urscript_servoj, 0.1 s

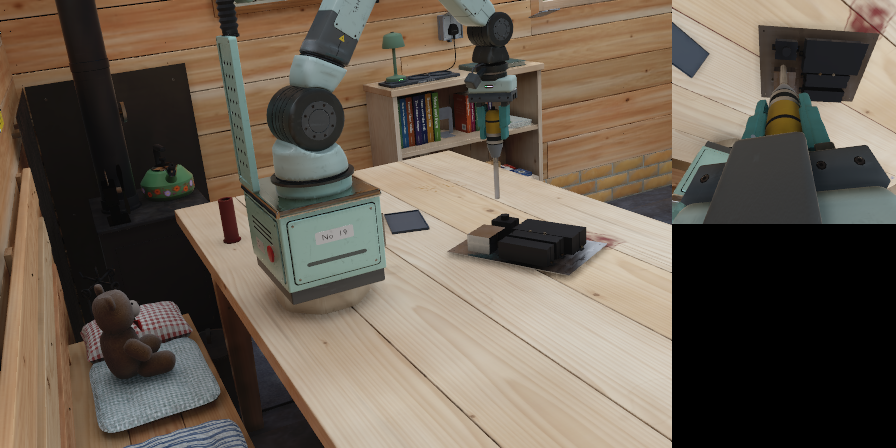R joints -7 27 0 109 0 44 -34, 450 23 258, 0 0 -100, 64 -76 0, 36. Camera -417 -1296 622, 32 89 -33, 92 -37 -11
servoj([-0.1157, 0.4763, 0.0009, 1.8970, -0.0018, 0.7662, -0.5890])
rq_move(159)

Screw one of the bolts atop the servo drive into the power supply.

servoj([-0.0401, 0.4987, -0.0359, 1.8698, 0.0222, 0.7710, -0.5869])
rq_move(255)
